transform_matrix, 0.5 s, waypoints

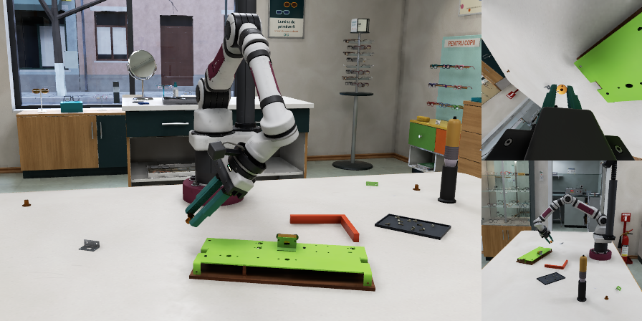R 397 -108 83, -33 -59 -73, 85 15 -50, 20. Camera 1318 -231 385, -95 22 -20, 23 97 1
matrix: -0.412 0.850 -0.328 0.397 0.790 0.154 -0.594 -0.108 -0.455 -0.504 -0.734 0.083; gripper: 0.020

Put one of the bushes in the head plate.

matrix: -0.584 0.767 -0.265 0.449 0.808 0.520 -0.277 -0.009 -0.075 -0.376 -0.924 0.075; gripper: 0.000
